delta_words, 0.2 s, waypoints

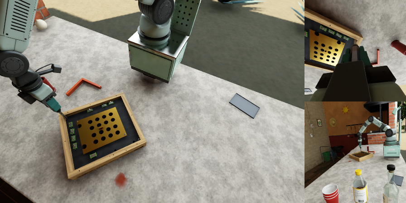R -358 482 279, 0 100 -1, -88 0 47, 29. Camera 644, 5 84 54, 100 -6 0

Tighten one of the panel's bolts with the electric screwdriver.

R right 1 down 4 away 1 tipaway 0 close 29
